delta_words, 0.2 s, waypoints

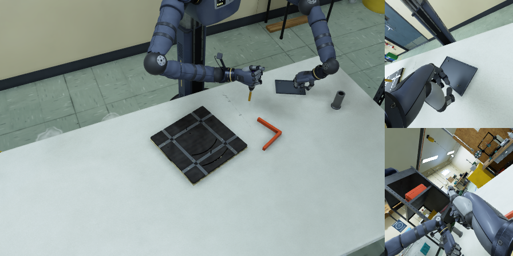R 317 1098 1263, 90 -13 40, 38 -18 -91, 0, tips 54 100 78, 22 35 62, 5 30 59, -12 27 53, -27 39 71. L 543 1332 1369, 3 100 -3, 85 -4 -53, 0, tips 18 -36 106, 19 -59 108, 6 -43 74, -10 -40 66, -21 -39 59. Base. Camera 1369, 0 77 64, 100 0 0

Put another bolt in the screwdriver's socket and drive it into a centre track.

R right 0 tipaway 0t500500500i500501499m500502500r501501498l500501497 L left 3 down 4 away 1 tipaway 1 cw 9 open 1t500500500i500500500m500500500r500500500l501500500 B500500500
